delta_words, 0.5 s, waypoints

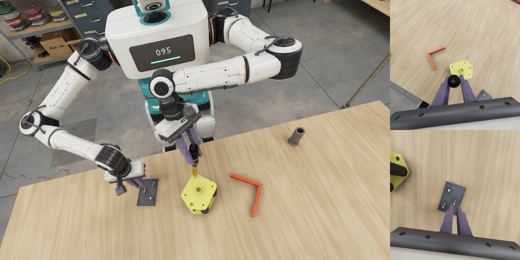R -310 739 240, 0 100 0, -99 0 -16, 11. L -61 547 262, 21 91 -35, -65 -14 -75, 29. Base. Camera 799, -9 83 55, 99 11 0

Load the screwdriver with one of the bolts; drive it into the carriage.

R right 0 L left 3 down 6 near 5 tipaway 1 tipright 1 close 10 B500500500
